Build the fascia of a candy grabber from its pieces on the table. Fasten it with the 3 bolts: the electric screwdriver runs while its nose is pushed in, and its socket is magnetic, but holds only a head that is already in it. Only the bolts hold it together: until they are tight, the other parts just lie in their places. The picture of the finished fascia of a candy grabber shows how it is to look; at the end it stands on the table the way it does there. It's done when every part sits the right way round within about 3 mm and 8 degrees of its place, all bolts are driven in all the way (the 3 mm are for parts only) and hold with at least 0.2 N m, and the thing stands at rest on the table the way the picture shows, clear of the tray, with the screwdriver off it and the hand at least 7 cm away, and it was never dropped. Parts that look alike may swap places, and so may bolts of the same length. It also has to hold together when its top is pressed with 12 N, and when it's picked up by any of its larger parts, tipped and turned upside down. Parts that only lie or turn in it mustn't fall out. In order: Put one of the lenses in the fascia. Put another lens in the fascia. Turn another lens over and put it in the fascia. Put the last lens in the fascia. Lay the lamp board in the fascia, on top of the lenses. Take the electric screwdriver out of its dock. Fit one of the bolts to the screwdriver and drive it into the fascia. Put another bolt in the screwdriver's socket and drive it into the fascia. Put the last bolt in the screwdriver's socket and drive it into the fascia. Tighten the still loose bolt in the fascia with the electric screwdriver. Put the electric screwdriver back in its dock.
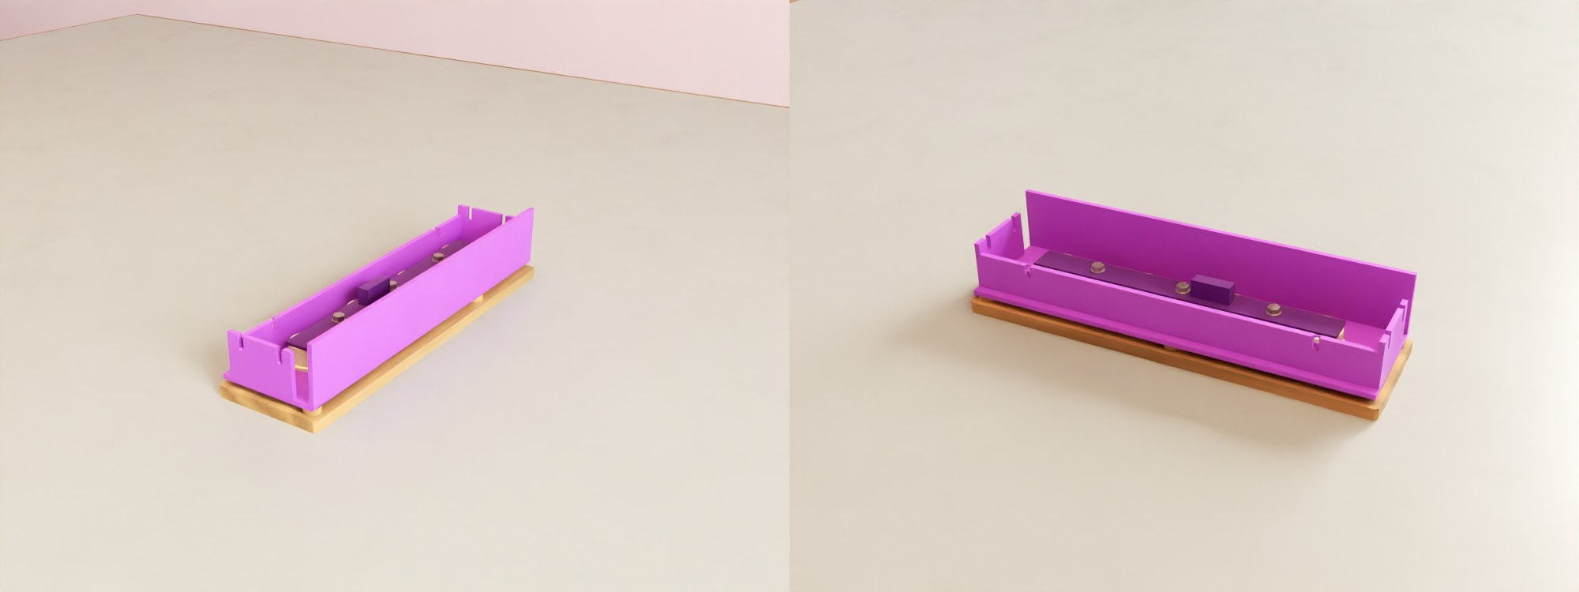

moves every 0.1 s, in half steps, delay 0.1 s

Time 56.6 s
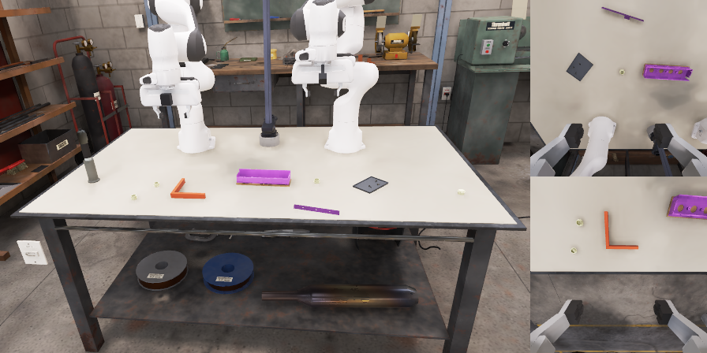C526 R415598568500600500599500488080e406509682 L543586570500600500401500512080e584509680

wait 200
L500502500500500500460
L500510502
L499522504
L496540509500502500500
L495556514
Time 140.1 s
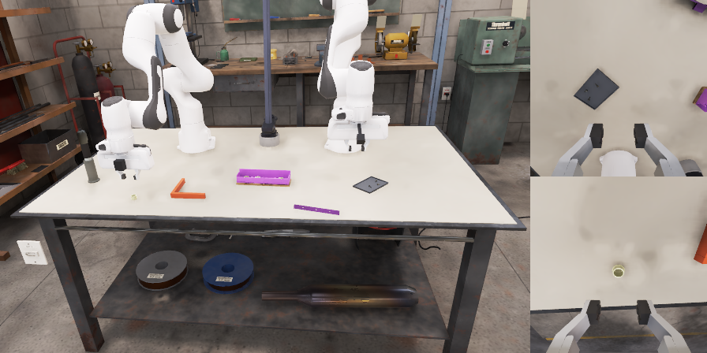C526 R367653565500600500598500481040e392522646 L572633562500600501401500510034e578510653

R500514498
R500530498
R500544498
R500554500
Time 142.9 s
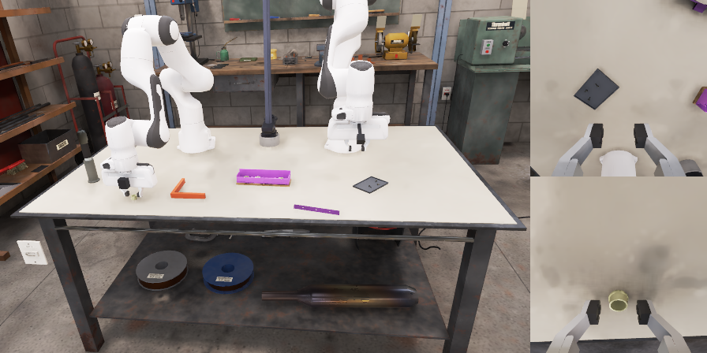C526 R367670565500600500598500481040e388532635 L572633562500600501401500510034e578510653

hold
hold
hold
R500500500500500500460
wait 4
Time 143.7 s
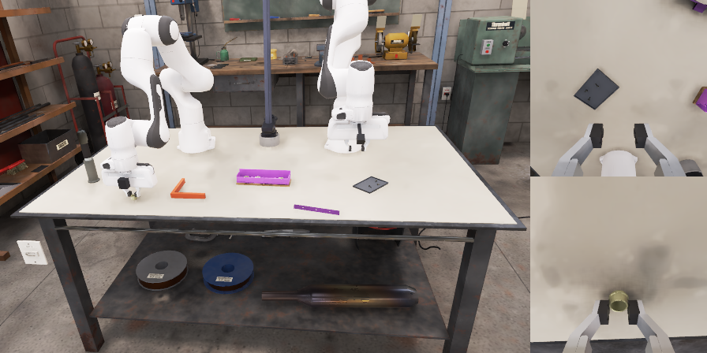C526 R367670565500600500598500481019e388532635 L572633562500600501401500510034e578510653

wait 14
R500494500
R500482500
R504466501
R515454502
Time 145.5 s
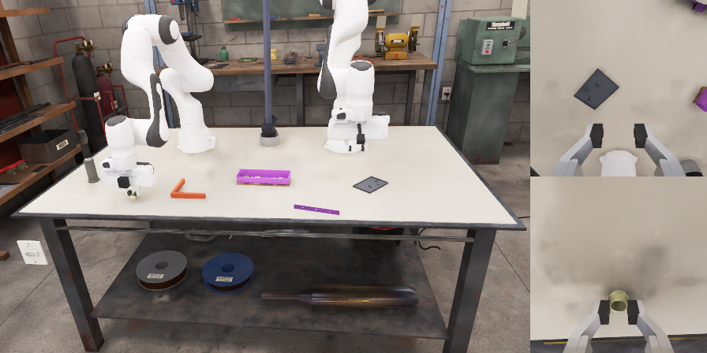C526 R367668565500600500598500481019e389530638 L572633562500600501401500510034e578510653

R534446504
R553442507
R571448511
R586458514
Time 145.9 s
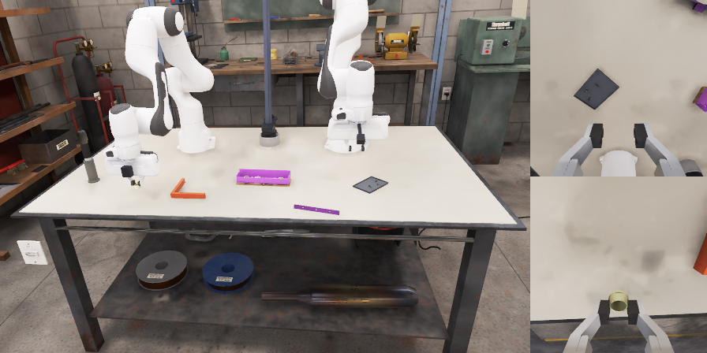C526 R378655566500600500598500481019e395522646 L572633562500600501401500510034e578510653

R595468517
R597474517
R597478515
R599482517
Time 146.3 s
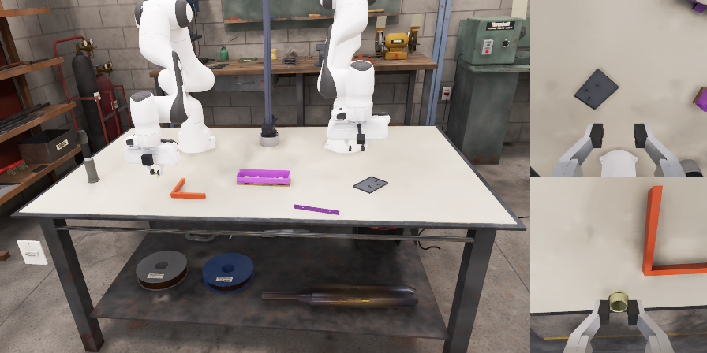C526 R396650569500600500598500481019e402517653 L572633562500600501401500510034e578510653

R601484518
R603486517
R605486517
R603488517
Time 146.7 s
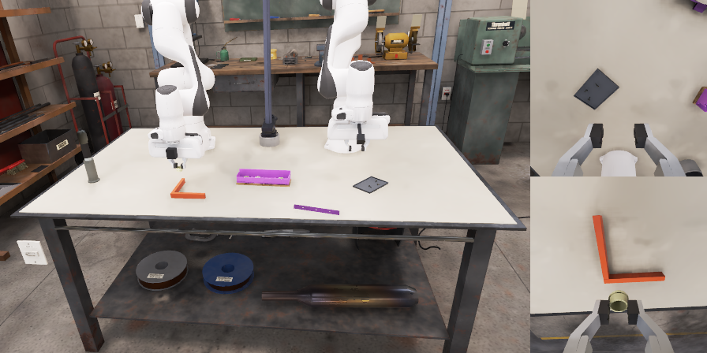C526 R418646573500600500598500481019e408515657 L572633562500600501401500510034e578510653

R602492520
R601494518500500500500
R603494517
R605498517
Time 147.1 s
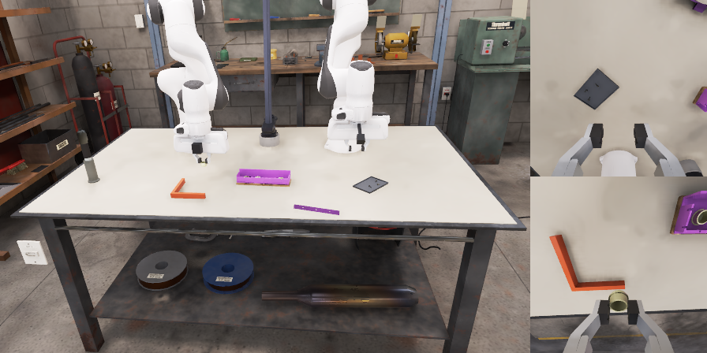C526 R442644577499600500598501480019e413515658 L572633562500600501401500510034e578510653

R605500517
R601504518
R601506518
R601512518
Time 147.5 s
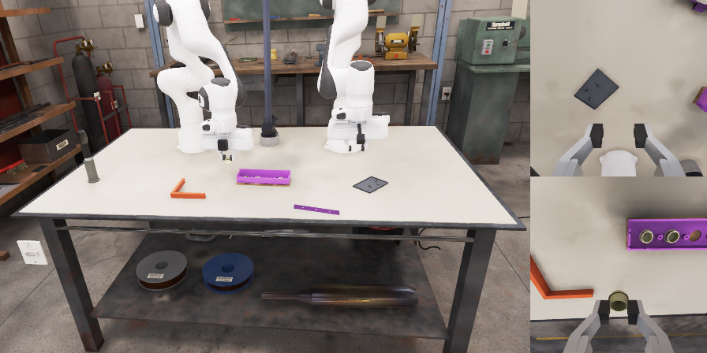C526 R462645580499600500598501480019e419517656 L572633562500600501401500510034e578510653

R603516517
R603520517
R593524516
R573532513
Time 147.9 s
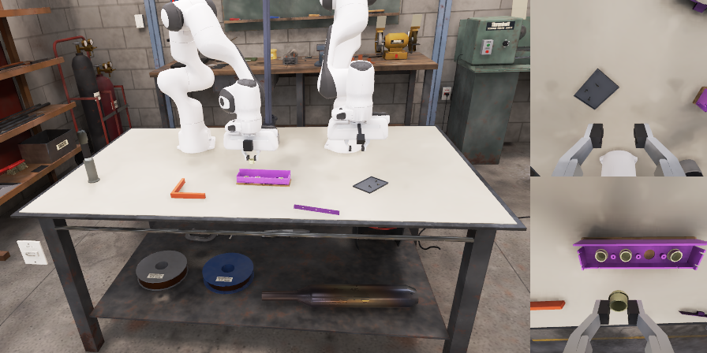C526 R486649584499600500598501480019e427522651 L572633562500600501401500510034e578510653

R551538508
R532542504
R516536500
R504526499
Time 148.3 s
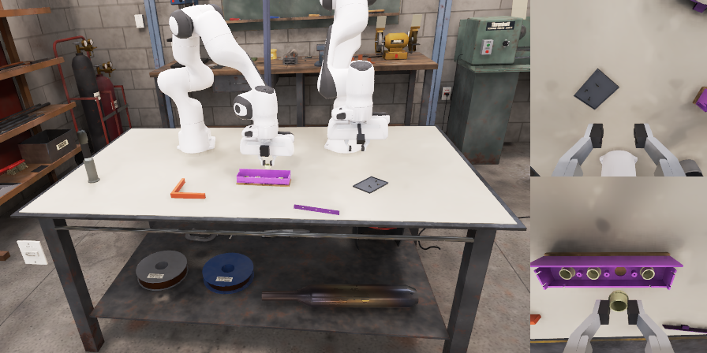C526 R494656586499600500598501481019e433528646 L572633562500600501401500510034e578510653

R500514498
hold
hold
hold
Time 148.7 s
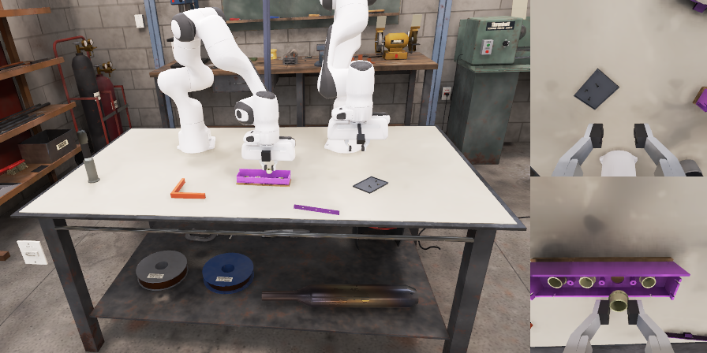C526 R494659585500600500598500481019e434529645 L572633562500600501401500510034e578510653

R500500500
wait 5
R500502500
R500506500
R500514502
R499524502
R498528500
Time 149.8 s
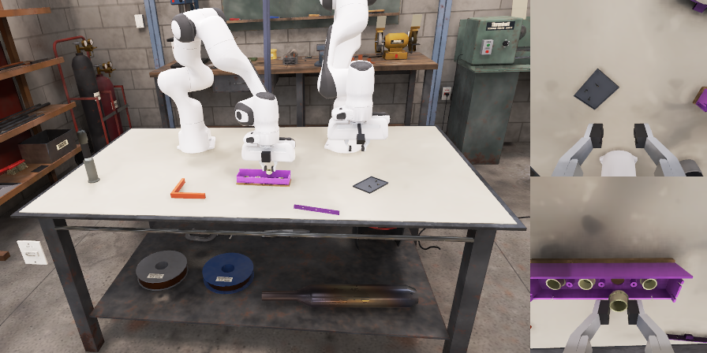C526 R494662586500600500598500481019e435530644 L572633562500600501401500510034e578510653

R498524499
R500516498
R500512500
R500508500
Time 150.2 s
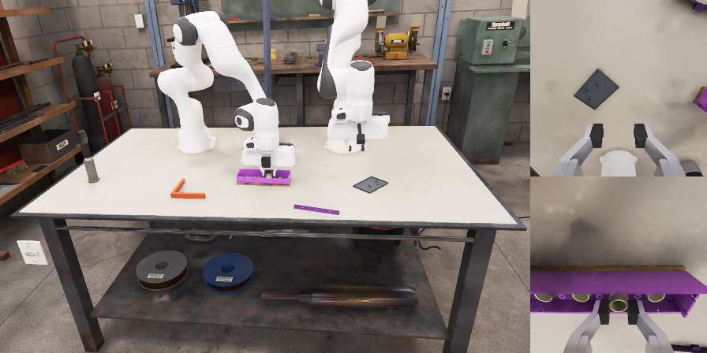C526 R494666585500600500598500481019e436533642 L572633562500600501401500510034e578510653

R500506500
R500504500
R500504502
hold
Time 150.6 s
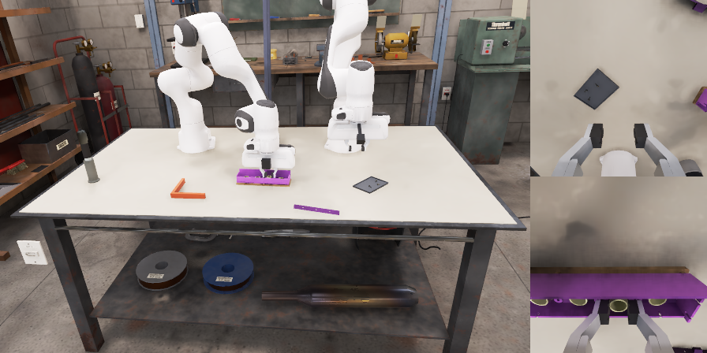C526 R494667585500600500598500481019e436533641 L572633562500600501401500510034e578510653

R500502500
hold
R500502500
hold
hold
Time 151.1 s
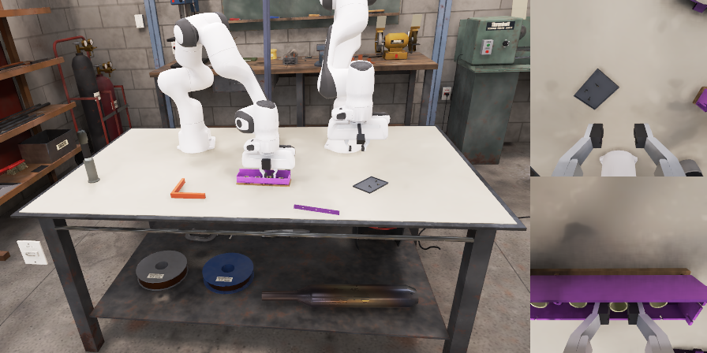C526 R494667586500600500598500481019e436533641 L572633562500600501401500510034e578510653

hold
hold
R500502500500500500514
R500502500500500500507
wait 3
